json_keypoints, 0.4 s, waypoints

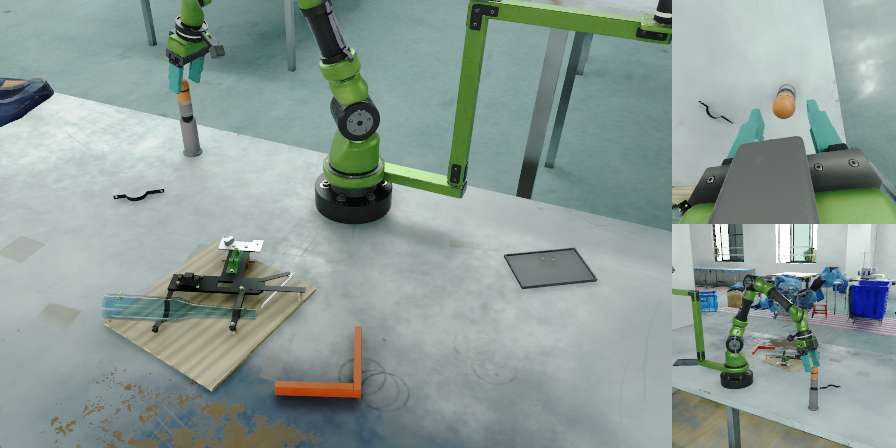R -37 -441 192, -3 -30 -95, -100 9 0, 58. Camera 1054 430 787, -73 -33 -60, -41 91 0
{"arm": {"points": [-33.5, -404.7, 306.4, 2.3, -444.5, 192.1, -75.5, -437.5, 192.0]}}

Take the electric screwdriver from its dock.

{"arm": {"points": [-35.7, -421.2, 243.2, -2.7, -461.0, 128.8, -75.6, -454.4, 128.9]}}
